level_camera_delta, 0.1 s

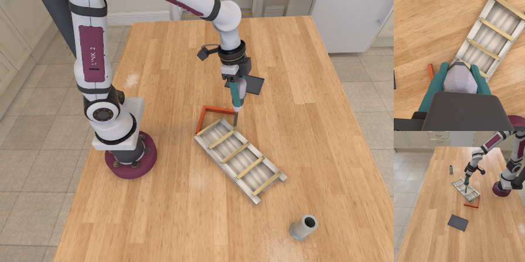R 96 529 480, 20 97 -10, -46 0 -89, 33. Camera 1489, -5 82 57, 100 6 0

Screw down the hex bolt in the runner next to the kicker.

R500499500500500500490
